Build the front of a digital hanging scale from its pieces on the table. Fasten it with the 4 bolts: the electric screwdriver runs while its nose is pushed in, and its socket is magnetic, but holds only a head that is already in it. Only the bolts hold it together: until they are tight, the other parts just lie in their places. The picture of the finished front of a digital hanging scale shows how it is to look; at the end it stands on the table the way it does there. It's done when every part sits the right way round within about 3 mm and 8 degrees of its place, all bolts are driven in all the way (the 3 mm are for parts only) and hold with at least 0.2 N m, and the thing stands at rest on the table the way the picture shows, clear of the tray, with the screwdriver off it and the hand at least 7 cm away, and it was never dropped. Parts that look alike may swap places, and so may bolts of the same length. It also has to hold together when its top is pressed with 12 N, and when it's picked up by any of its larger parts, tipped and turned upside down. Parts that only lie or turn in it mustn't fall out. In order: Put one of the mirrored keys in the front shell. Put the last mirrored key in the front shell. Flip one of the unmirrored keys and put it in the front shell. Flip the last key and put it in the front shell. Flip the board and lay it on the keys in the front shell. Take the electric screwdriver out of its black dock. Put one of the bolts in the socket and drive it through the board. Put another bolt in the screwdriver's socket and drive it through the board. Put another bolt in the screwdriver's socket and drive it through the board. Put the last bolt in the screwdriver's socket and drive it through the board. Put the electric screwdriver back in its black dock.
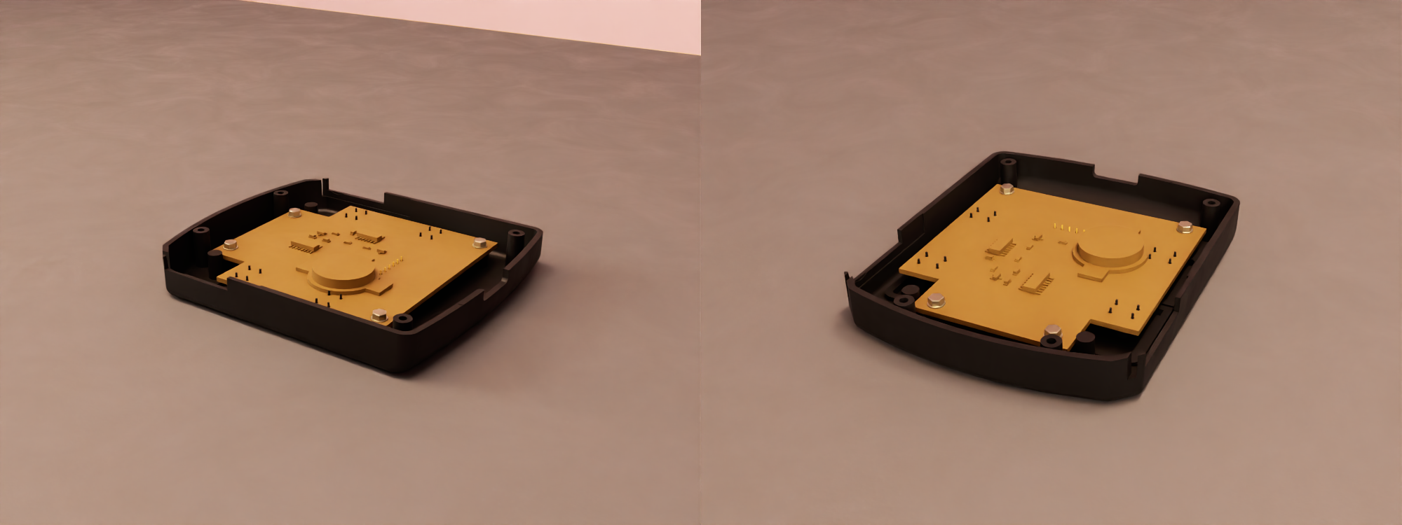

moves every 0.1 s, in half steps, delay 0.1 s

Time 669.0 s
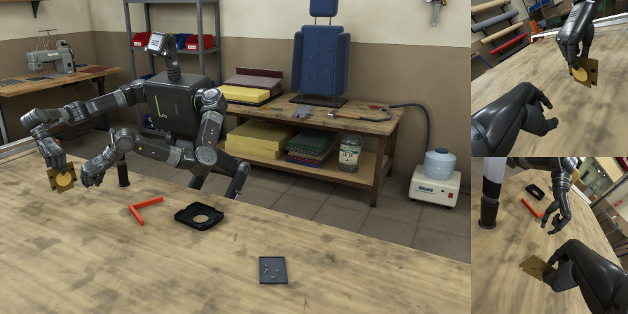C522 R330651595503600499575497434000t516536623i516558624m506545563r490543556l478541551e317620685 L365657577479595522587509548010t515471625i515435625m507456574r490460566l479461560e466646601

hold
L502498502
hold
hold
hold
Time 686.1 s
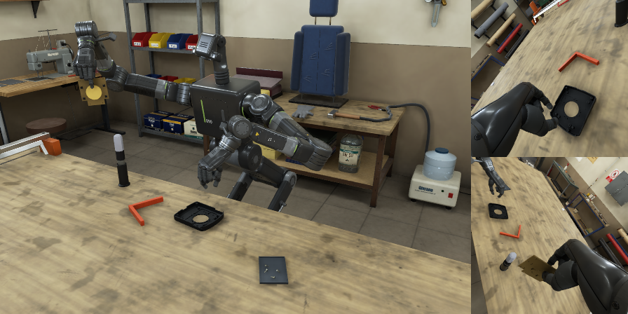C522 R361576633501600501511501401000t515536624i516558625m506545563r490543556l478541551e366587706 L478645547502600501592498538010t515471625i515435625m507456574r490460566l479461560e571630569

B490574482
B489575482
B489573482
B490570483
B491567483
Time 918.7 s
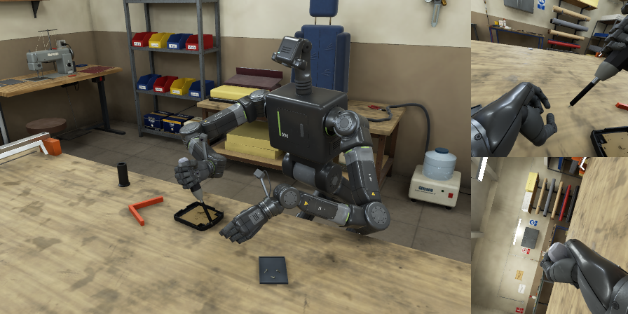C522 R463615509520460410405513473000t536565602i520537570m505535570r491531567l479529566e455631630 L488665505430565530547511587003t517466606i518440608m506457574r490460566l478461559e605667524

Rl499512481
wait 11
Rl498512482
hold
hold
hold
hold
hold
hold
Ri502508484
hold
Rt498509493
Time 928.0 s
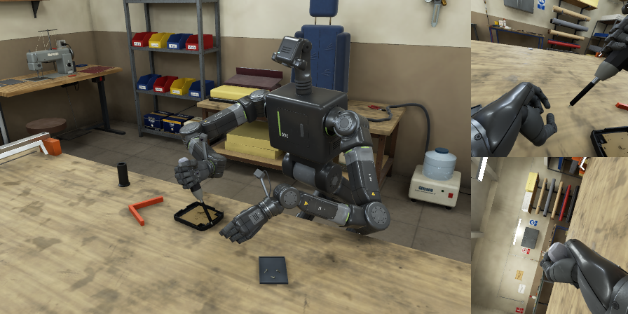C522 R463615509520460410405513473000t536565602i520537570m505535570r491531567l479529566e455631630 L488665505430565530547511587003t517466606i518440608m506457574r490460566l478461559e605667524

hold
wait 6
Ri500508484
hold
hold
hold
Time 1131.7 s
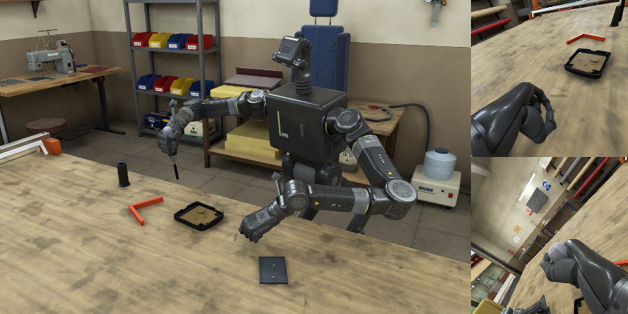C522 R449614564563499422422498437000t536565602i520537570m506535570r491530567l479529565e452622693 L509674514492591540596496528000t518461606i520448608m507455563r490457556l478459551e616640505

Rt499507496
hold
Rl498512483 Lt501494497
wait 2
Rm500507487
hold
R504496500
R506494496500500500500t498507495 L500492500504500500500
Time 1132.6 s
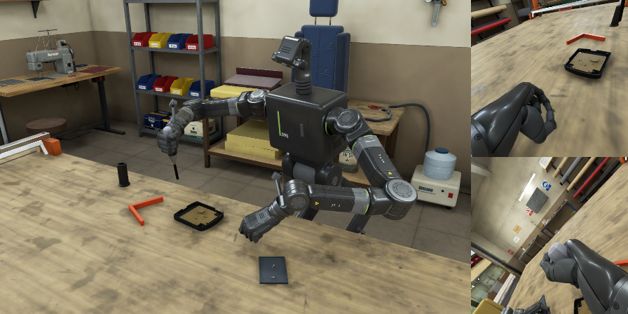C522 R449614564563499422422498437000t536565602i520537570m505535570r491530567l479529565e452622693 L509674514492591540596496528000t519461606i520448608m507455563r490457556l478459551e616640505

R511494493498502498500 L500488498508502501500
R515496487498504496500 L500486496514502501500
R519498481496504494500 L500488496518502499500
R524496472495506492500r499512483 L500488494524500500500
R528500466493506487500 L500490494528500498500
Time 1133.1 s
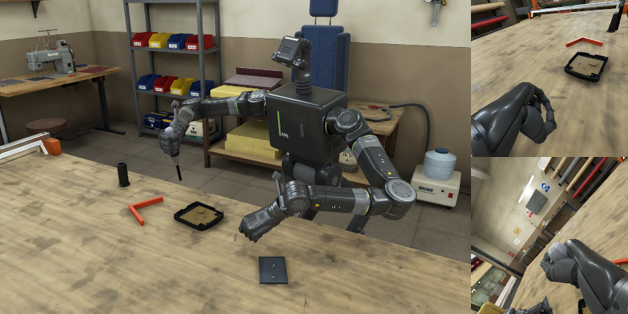C522 R451613562562496421421499438000t536566602i520537570m505535570r491530567l479529565e451621691 L509673514492588546596494527000t519461606i520448608m507455563r490457556l478459551e615640505

R535498460491508487500t498506496 L500490494532502498500
R541502459489508485500l499512482 L500490496532502496500
R543500457489510485500 L500490494530502496500
R543500457489510485500e494528441 L500492494530502494500
R543498455487510485500t498506497l498512482e496536438 L500492494531502492500
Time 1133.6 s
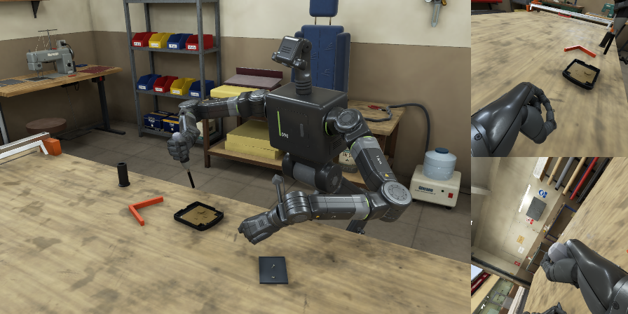C522 R458613553556483419418503443000t536566601i520537570m505535570r491530566l479529565e448621681 L509670513495575566596486524000t519461606i520448608m507455563r490457556l478459551e611642506

R543502453487508485500 L498492496531500492500
R541500453485510485500 L498490496529502490500
R539502455487510485500 L498490496529502490500
R541500457485510485500e511542425 L498490496527502488500
R541500455485508485500 L498494496527502486500
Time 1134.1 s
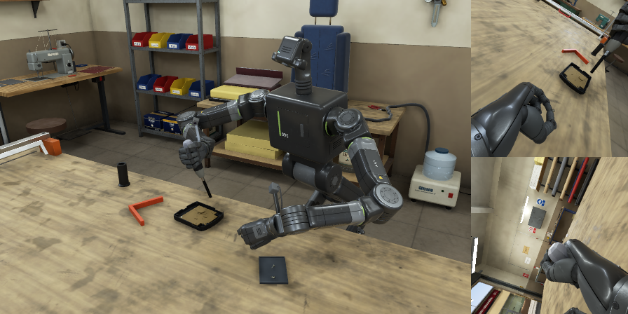C522 R468613540545465418414508449000t536565602i520537570m505535570r491530566l479529565e448631665 L509668512501554584595473517000t519461606i520448608m507455563r490457556l478459551e605643506

R543498451485508487500 L498494496527502486500
R541496451485510487500 L498492498527502486500
R543496453485510487500e536540418 L498490498527500484500
R541496457485510487500 L498490498525502482500
R535496462487508489500 L498492498523502480500
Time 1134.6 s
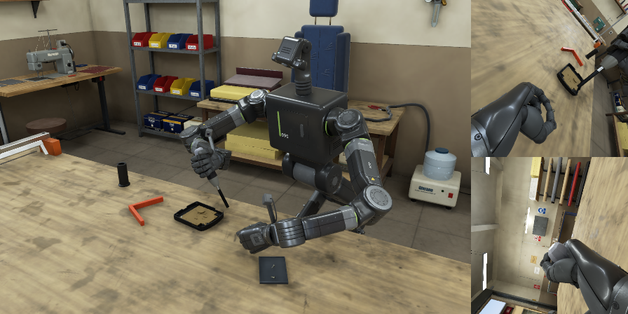C522 R478613528534450421412511455000t536565602i520537570m505535570r491530566l479529565e454642646 L508666511507533594591459508000t519461606i520448608m507455563r490457556l478459551e597644506

R530498468489506491500m501507487 L498492500523502482500
R524500474492506493500 L498492498519502483500
R519500479494504494500 L498494500515502485500
R513498487494504494500 L500494502511502489500
R509498493m500507487 L502498504507500492500
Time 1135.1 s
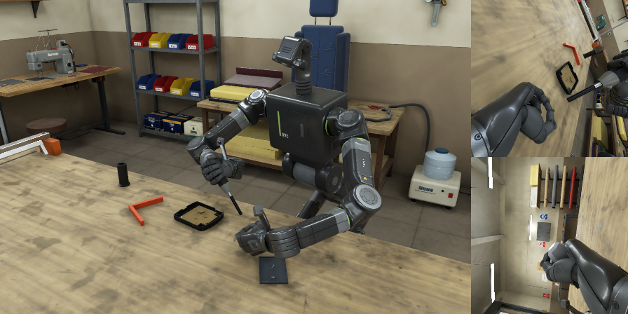C522 R484613521527441424410513458000t536565602i520537570m506535570r491530566l479529565e462649633 L508665510511516598584446499000t519461606i520448608m507455563r490457556l478459551e589643506

hold
hold
Rr498512484 L500496502500500500500
hold
R500496502
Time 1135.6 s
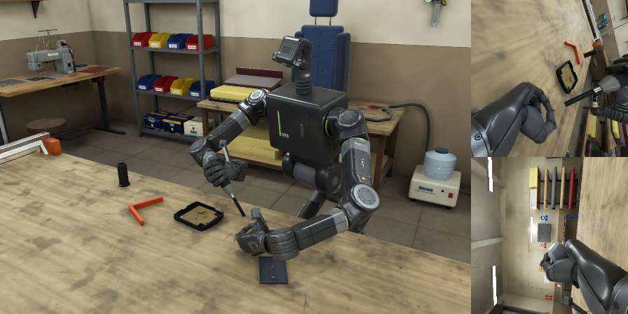C522 R486614519524438425410514459000t536565602i520537570m506535570r491530566l479529565e464650631 L508665510512511599582443496000t519461606i520448608m507455563r490457556l478459551e588643506

Rm499507487
hold
hold
hold
hold
Rr499512484
Lt500494497
hold
Rm500507487
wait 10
Rt497506495
hold
hold
hold
Rt498505497
hold
hold
Rt498505498m501507487
Ri502508485
hold
hold
hold
Rt499506497m500507487
hold
hold
Rt498506496
Rm499507487
hold
Rt498506496
Ri501508485l497511482
hold
hold
Rr498512484l498512482
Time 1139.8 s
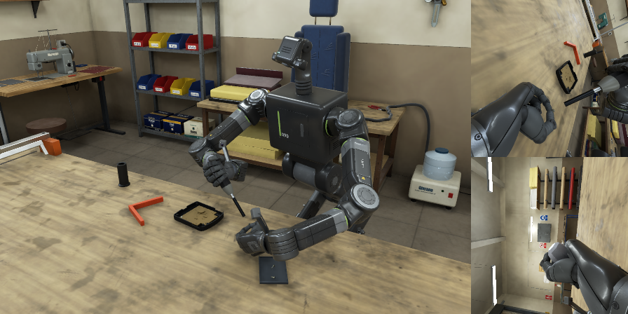C522 R485614519524439425410514459000t536565602i520537570m505535570r491530566l479529565e464650631 L508664510512511599582443496000t519461606i520448608m507455563r490457556l478459551e588643506

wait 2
R504498500l498512482
R508502499e503498492
R512508495
R515512493m500507487
R513512493l499512482
R510510495
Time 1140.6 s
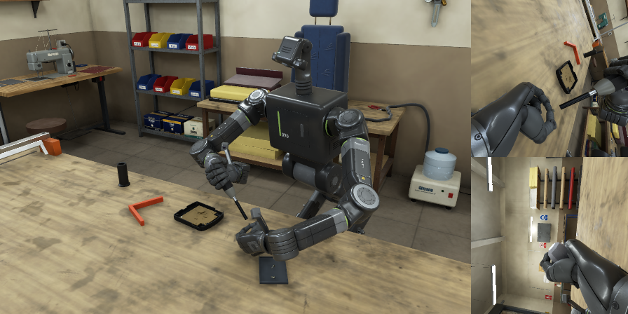C522 R488616517525439425410514459000t536565602i520537570m505535570r491530566l479529565e465650630 L508665510512511599582443496000t519461606i520448608m507455563r490457556l478459551e588643506

R508504499
R506502500
hold
hold
Rl498512482
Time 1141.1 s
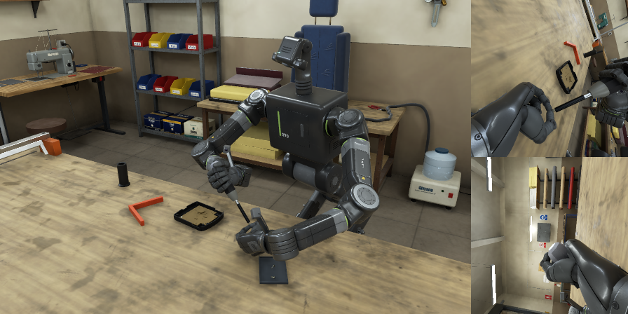C522 R489618516525439425410514459000t536565602i520537570m506535570r491530566l479529565e467652629 L508664510512511599582443496000t519461606i520448608m507455563r490457556l478459551e588643506

hold
hold
hold
hold
hold
Rr499512484
hold
Rm501508487
hold
hold
hold
hold
Rm500507487
hold
hold
hold
Rm499508487
hold
hold
hold
Ri501508484
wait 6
Rm500507487
hold
hold
Rl498511481
hold
Ri502508485
hold
Rl498512482
hold
hold
hold
hold
R502498502l499512482
R500500502i501508485
hold
R500500502
R502498500
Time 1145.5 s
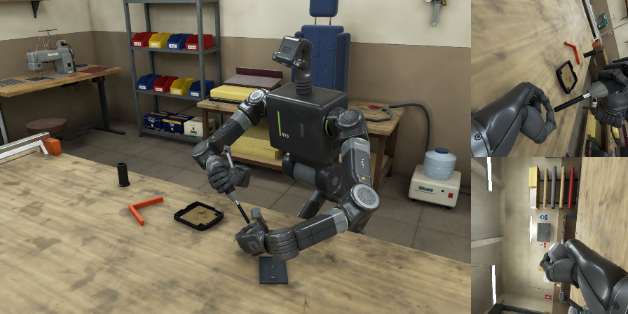C522 R489618516524439425410514459000t536565602i520537569m505535570r491530566l479529565e467652629 L508665510512511599582443496000t519461606i520448608m507455563r490457556l478459551e588643506

R504500500l498512482
Rt497506496r498512484
R502500502
hold
R500498504t498506497m501508487
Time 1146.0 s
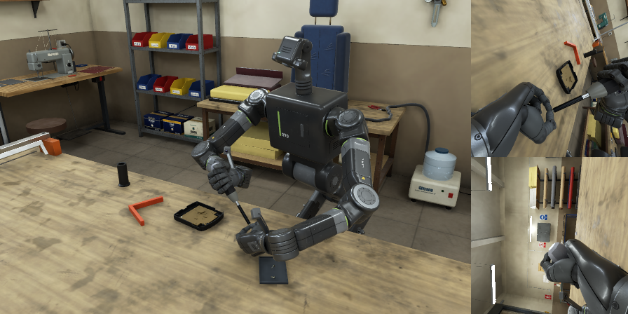C522 R489619516525439425410514459000t535565602i520537569m505535570r491530566l479529565e467652629 L508665510512511599582443496000t518461606i520448608m507455563r490457556l478459551e588643506

hold
R502496502
R504496500
R504496498
R502496498m500508487
hold
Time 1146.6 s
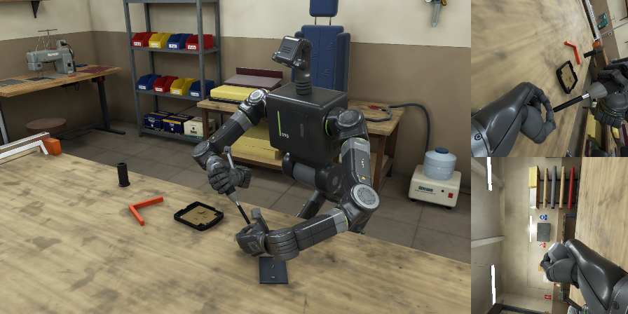C522 R489619516525439425410514459000t535565602i520537569m506535570r491530566l479529565e467652629 L508665509512511599582443496000t518461606i520448608m507455563r490457556l478459551e588643506

R500496500498500498500
R500498502
R500498504m499508487
R502498506
Rt499506496
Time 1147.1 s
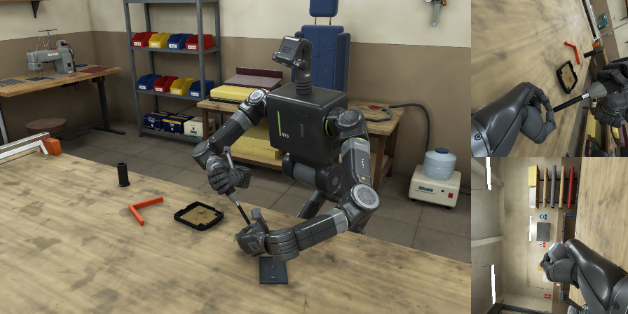C522 R489619516525439425410515458000t535565602i520537569m506535570r491530566l479529565e467652628 L508665509512511599582443496000t518461606i520448608m507455563r490457556l478459551e588643506

R502496504
hold
R502496502
Rt498506496
hold
Rr499512484
hold
hold
hold
Rm500508487
hold
hold
hold
hold
hold
Rl498512483
Ri502509486
hold
hold
hold
hold
hold
hold
hold
Ri501509485
hold
hold
Rl499512482
Lt502494497
hold
Rl498512482
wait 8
L500496504498498502500
R500496504m501508487 L502496504494490506500
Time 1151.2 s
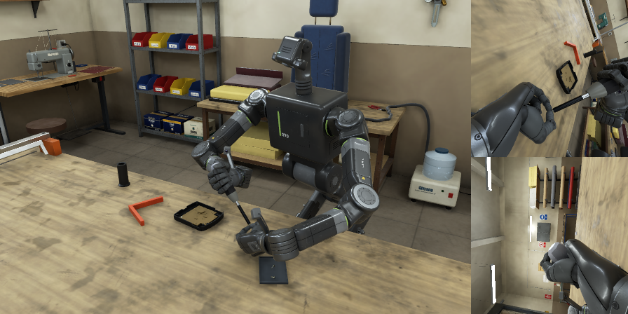C522 R489619516525439425410514459000t536565602i520537570m505535570r491530566l479529565e467652629 L508665510512511599582443496000t518461606i520448608m507455563r490457556l478459551e588643506

R498496504 L502494504489484509500
R500496504 L504494504485478511500e560502496
R500496504 L502494502485476511500
L502496502483474511500
R502498502m500508487r498512484 L502496504483472513500
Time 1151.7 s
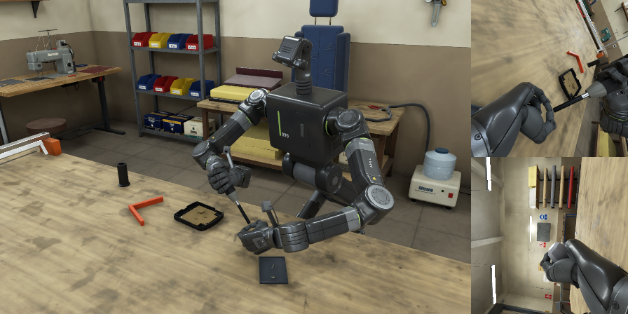C522 R489619516525438425410515458000t536565602i520537570m506535570r491530566l479529565e467652629 L508664510496520598585450514000t518461606i520448608m507455563r490457556l478459551e599644506

L502496504481472515500
R502496500 L502494504481472515500
R500496502m499508487 L502494504481470515500
R500498502t498506497 L502494502481470515500
L504496504481470515500
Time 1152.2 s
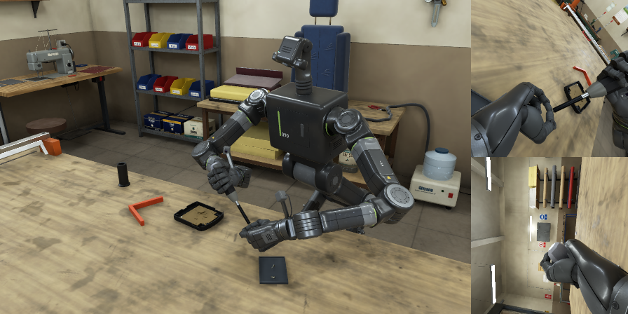C522 R489619516525439425410515458000t536565602i520537570m505535570r491530566l479529565e467652629 L508664509470533590584464541000t518461606i520448608m507455563r490457556l478459551e614644507

L504494502481470515500
R502496502 L504494504481470515500
Re498494494 L504496504481470515500
L504496504481470515500
L504498504481470515500
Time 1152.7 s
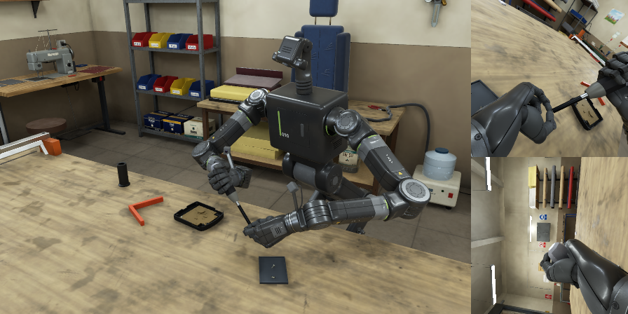C522 R489619516524438425410515458000t536565602i520537570m505535570r491530566l479529565e467652629 L508664509446541573574482565000t518461606i520448608m507455563r490457556l478459551e627642510

L502498506481472515500
R500492502 L501498508483474513500
Rl498512482 L501496508483476513500
Ri502508485 L500496506485478513500
R500496502t498506496 L500498504485478513500
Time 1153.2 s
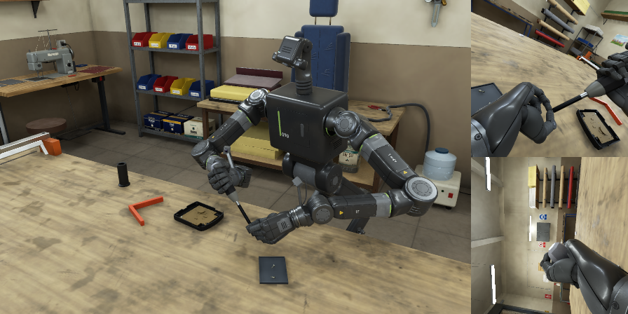C522 R489619516525439425410515458000t536565602i520537570m505535570r491530566l479529565e467652629 L508664509428543555561499580000t519461606i520448608m507455563r490457556l478459551e634642513

Rm500508487 L500500502487478511500
L500500502492484505500
hold
L500498500
hold
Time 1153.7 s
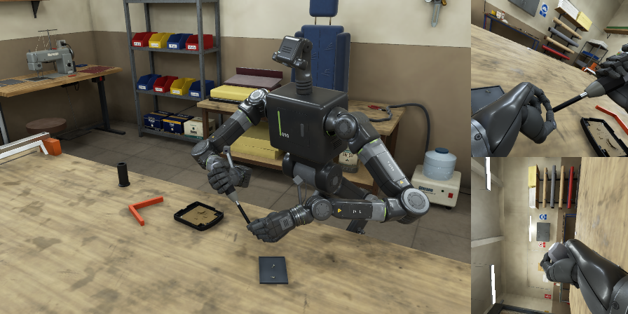C522 R489619516525439425410515458000t536565602i520537570m505535570r491530566l479529565e467652629 L508664509419542541549510586000t518461606i520448608m507455563r490457556l478459551e635656523

hold
hold
R500496502
Rr499512484
hold
hold
hold
hold
hold
hold
hold
Rt498506496i501508485
hold
hold
hold
hold
hold
Rm501508487
hold
hold
hold
hold
Rm500508487
hold
hold
hold
Rm499508487
hold
Rt498505497
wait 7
Lt501496498i500505498
Lt501497498i500504498
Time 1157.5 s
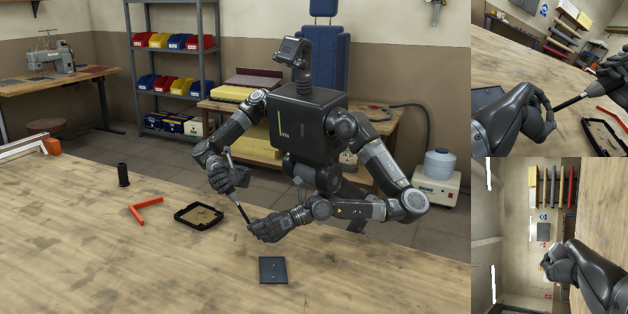C522 R489619516525439425410515458000t536565602i520537570m505535570r491530566l479529565e467652629 L508664509419542541549510587000t519461606i520448608m507455563r490457556l478459551e635656523

Rm500508487 Li500503499m500500501r500500501l501500501
Lt500498499i500502499m500500503r500501502l501501502
Lm500501504r500501503l501501503
Lm500501504r500501503
Lt499499499i500501499m500500503r500501503l500501502
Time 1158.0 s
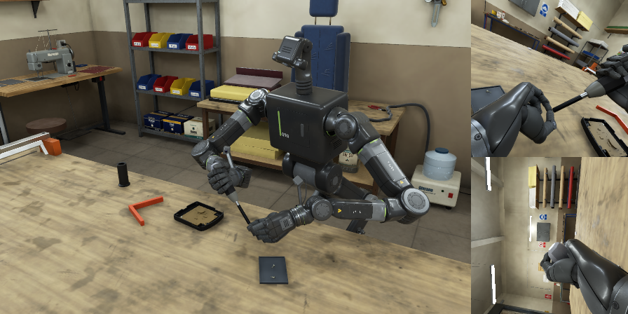C522 R489619516525439425410515458000t536565602i520537570m505535570r491530566l479529565e467652629 L508664509419542541549510587000t519461606i519448608m507456565r490458558l479459553e635656523

Lm500500503l500501502
Lr500500502
Lm500500502l501500502
hold
Lm500500502r500500501
R500492504r498512484
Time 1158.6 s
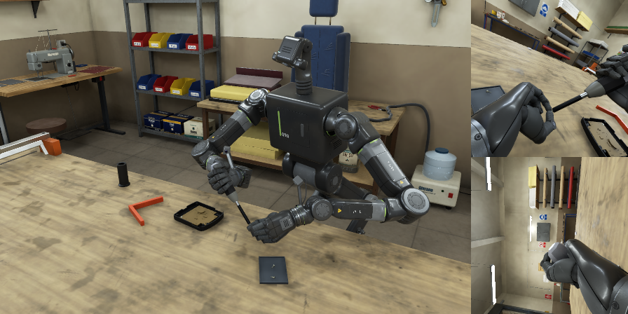C522 R489619516525439425410515458000t536565602i520537570m505535570r491530566l479529565e467652629 L508664509419542541549510587000t518461606i519448608m507456570r490459562l479461557e635656523

R496490506
R493484508
R491482507 Lr500501501
R489478509
R489478511 L500498502l500500501
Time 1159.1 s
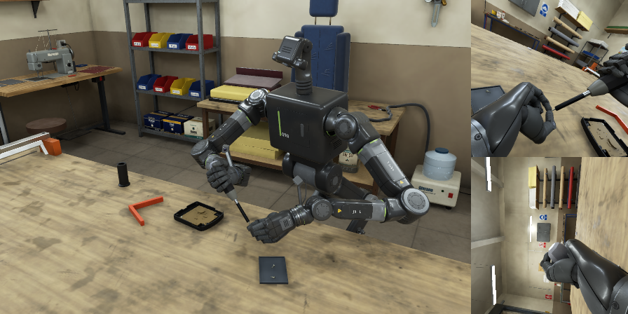C522 R488617517524438425410515459000t536565602i520537570m505535570r491530566l479529565e466651629 L508664509419542541549510587000t518460606i519448608m507457571r490459563l479460557e635656523

R493484510 Li500501500
hold
R500496504i502508485
Rm501508487
hold
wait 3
